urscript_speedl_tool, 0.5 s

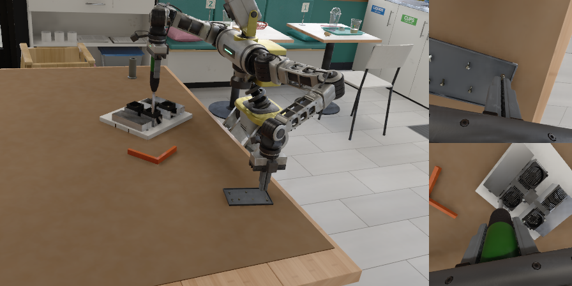R -171 571 1720, -1 100 0, -38 0 92, 37. L 247 786 1309, 0 100 0, 96 0 27, 2. Base. Camera 818, 5 44 90, 99 -11 0

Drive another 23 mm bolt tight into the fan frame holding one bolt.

speedl(in_tool([-0.002, 0.000, 0.004, 0.00, 0.00, 0.00]), a=5) # right
rq_move(255) # right
speedl(in_tool([0.000, 0.000, 0.000, 0.00, 0.00, 0.00]), a=5) # left
rq_move(244) # left
set_base([0.000, 0.000, 0.000])
